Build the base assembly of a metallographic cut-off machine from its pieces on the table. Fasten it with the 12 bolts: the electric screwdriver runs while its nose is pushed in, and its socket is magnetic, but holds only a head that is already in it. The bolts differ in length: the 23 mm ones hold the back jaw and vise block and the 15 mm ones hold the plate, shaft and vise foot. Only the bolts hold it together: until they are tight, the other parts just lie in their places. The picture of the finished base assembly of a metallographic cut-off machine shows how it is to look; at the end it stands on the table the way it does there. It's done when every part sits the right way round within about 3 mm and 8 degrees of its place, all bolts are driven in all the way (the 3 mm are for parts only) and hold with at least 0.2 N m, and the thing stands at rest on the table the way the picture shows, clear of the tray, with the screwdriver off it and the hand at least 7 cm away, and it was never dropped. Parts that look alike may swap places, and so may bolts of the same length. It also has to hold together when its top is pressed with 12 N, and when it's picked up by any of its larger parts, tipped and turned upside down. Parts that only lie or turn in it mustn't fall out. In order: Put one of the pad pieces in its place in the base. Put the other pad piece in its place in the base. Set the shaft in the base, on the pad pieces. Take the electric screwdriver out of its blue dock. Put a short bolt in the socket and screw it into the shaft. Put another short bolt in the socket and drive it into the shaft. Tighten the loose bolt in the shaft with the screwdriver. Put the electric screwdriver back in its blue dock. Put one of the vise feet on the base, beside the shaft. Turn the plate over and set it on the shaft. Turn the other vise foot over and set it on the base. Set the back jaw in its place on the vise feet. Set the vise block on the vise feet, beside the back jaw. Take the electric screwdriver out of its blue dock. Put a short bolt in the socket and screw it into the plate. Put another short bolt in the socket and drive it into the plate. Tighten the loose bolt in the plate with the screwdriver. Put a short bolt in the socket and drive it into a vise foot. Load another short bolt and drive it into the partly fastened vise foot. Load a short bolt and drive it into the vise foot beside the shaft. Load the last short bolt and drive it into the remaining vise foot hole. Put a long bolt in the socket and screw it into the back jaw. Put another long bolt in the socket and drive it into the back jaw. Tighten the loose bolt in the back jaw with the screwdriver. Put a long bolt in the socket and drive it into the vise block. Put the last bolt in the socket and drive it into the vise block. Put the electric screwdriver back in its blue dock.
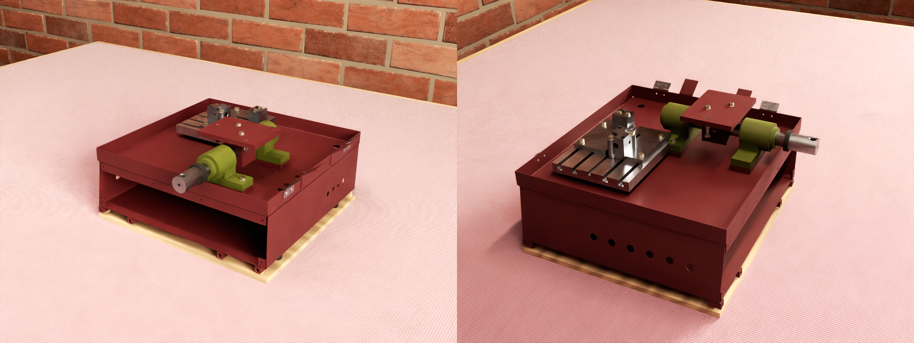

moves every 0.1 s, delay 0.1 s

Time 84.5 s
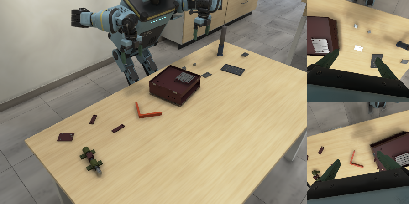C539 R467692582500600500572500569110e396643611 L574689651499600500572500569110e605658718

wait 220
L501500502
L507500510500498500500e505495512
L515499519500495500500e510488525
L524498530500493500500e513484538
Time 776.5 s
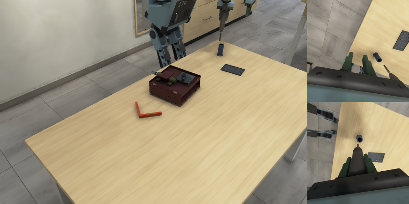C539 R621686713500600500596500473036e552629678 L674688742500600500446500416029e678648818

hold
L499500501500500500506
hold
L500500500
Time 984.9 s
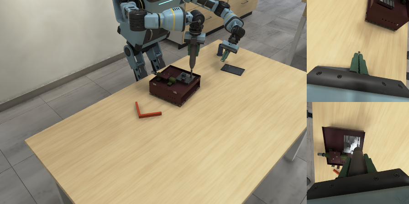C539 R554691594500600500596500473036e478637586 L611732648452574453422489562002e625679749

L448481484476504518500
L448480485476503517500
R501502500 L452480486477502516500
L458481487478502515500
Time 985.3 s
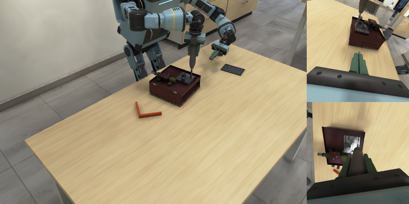C539 R554691594500600500596500473036e478637586 L589723641434539436429493570002e618693753

R500503500500500500500 L468485489483501512500
L479490493489500508500
L489494497494500504500
hold
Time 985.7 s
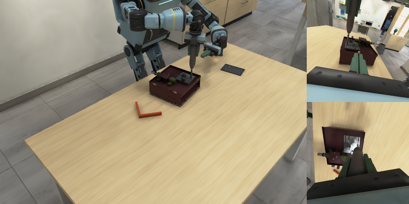C539 R555691594500600500596500473036e478637586 L575717637429511431430499572002e609705752

hold
hold
R500503500
hold
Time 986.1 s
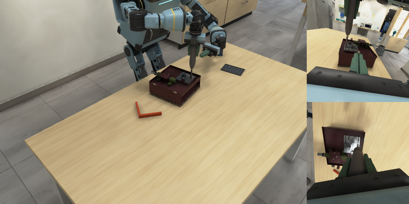C539 R555691594500600500596500473036e478637586 L574716637429508431430500572002e608706752

hold
R499503499
R499503500
Re499498500
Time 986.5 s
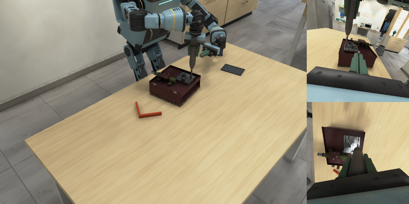C539 R554692594500600500596500473036e478637586 L574716637429508431430500572002e608706752

hold
hold
hold
hold
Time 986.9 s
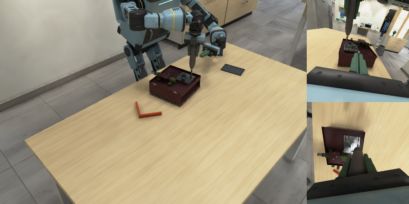C539 R554692594500600500596499473036e477636586 L574716637429508431430500572002e608706752

hold
R500503500
hold
hold
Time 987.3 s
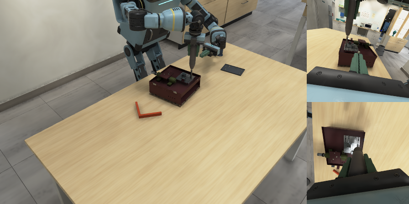C539 R554692594500600500596500473036e478636586 L574716637429508431430500572002e608706752

hold
hold
hold
hold
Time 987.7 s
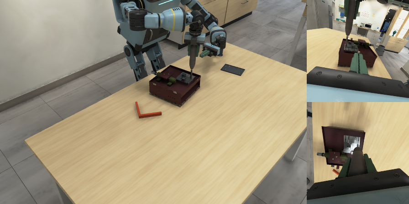C539 R554692594500600500596500474036e478636586 L574716637429508431430500572002e608706752

R500503500
hold
hold
hold
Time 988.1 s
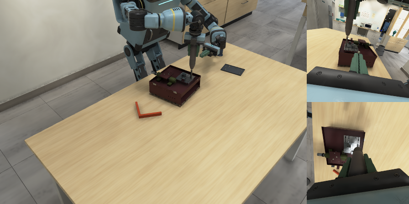C539 R554692594500600500596500473036e478636586 L574716637429508431430500572002e608706752

hold
hold
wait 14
R500501500
R499491500
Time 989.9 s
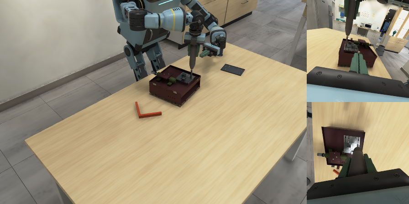C539 R555692594500600500596500473036e478636586 L574716637429508431430500572002e608706752

R500480502
R506472514
R514470528
R518474539e522483510
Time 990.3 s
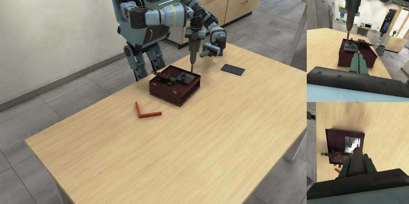C539 R556684598500600500596500473036e479633587 L574716636429509431430500572002e608706752

R519478544
R520482545
R522482545
R523482545e531486519
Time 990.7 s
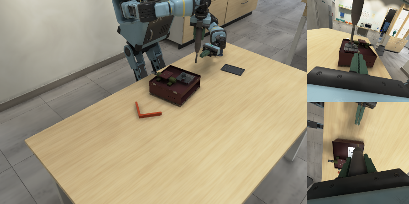C539 R565675616500600500596500473036e490627592 L575716637429508431430500572002e608706752

R521482541 Le500498500
R516486533
R512486523
R507498513
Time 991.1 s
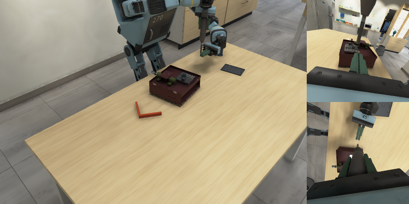C539 R573668633500600499596500473036e502620601 L575715637429508431430500572002e608705752

R506495508
R504495506
R502497504
hold
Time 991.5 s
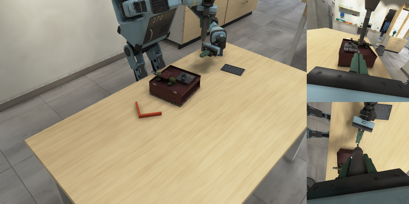C539 R575667636500600500596500473036e505620604 L575716637429508431430500572002e608705752

hold
R500499500
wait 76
R500499501
R499501502
R499504502
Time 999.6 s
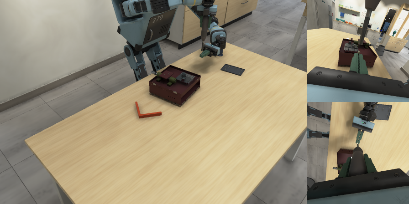C539 R575667636500600500596500473036e506620604 L575716637429508431430500572002e608705752

R499507501
R500508501
R500506500
R500504499 L500499500
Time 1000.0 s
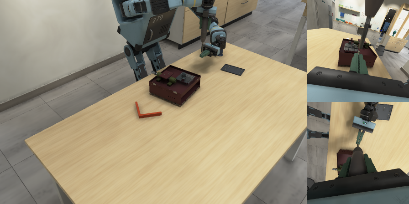C539 R575670637500600500596500473036e506621603 L575716637429509431430500572002e608705752

R500503499
R499503500
R499503501
R500505501
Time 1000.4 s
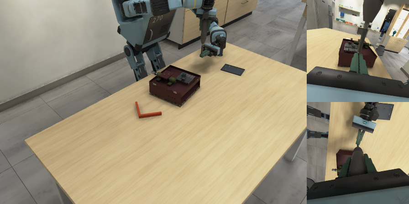C539 R575672637500600500596500473036e506623603 L575716637429508431430500572002e608705752

R500508501
R500508500
L499497499499500501500
R499503500
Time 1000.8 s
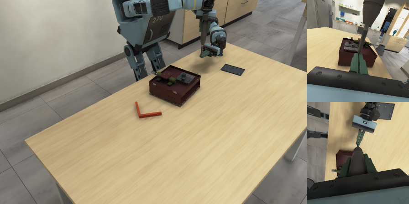C539 R575674637500600500596500473036e506624603 L575717637429510431430499572001e608705752

hold
R500502501 L500497500
R500500500
R500498500
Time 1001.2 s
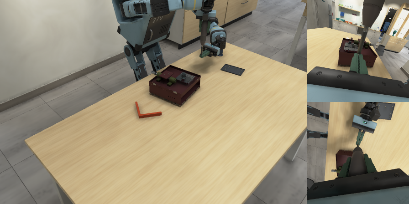C539 R575675637500600500596500473036e506624603 L574717637429509431430499572002e608705752

R500498500
hold
hold
hold
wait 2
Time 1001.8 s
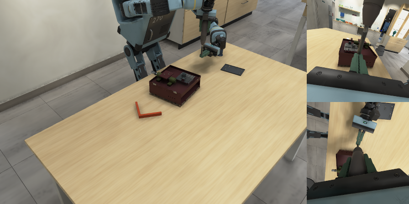C539 R575674637500600500596500473036e506623603 L574716637429508431430499572002e608705752

hold
hold
hold
hold
hold
hold
R500499500
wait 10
L500500500500500500514
L500500500500500500511
hold
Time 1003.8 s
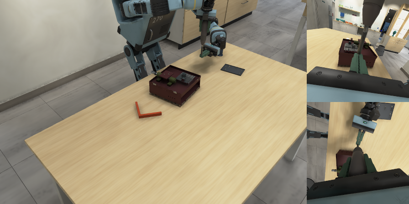C539 R575674637500600500596500473036e506624603 L574716637429508431430499572006e608705752

hold
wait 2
R500498500
R500496500
R500492500
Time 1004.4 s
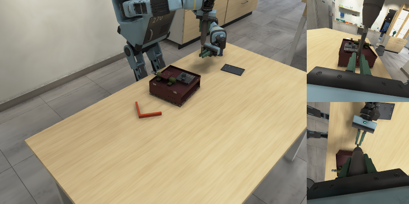C539 R575674637500600500596500473036e506624603 L574716636429508431430499572013e608706752

R500487500
R500483499
R500483500
R500486501
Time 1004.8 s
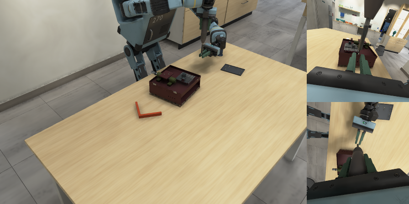C539 R575670637500600500596500473036e506622603 L574716636429508431430499572013e608706752

R500491501
R500495500
R500497500
hold
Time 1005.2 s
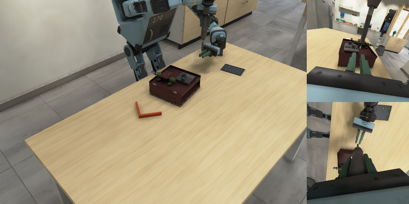C539 R575666637500600500596500473036e506620604 L575716637429508431430499572013e608706752

hold
hold
hold
hold
hold
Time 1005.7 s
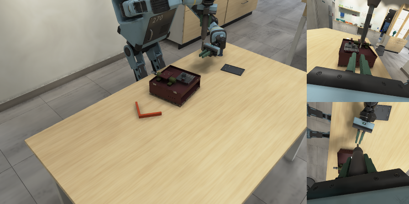C539 R575666637500600500596500473036e506620604 L574716636429508431430499572013e608706752

hold
hold
hold
hold
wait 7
